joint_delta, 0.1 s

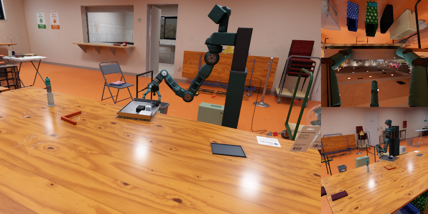R joints -7 19 114 33 -94 -120, 461 237 57, -17 85 -50, -90 8 44, 119, tips 0 -68 153, 58 34 153, -59 34 152. Torso joints 486. Base. Camera -119 1546 494, 33 -88 -34, -93 -37 5

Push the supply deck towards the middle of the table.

R496499502497501503501t500500500i500500500m500500500 B500500500
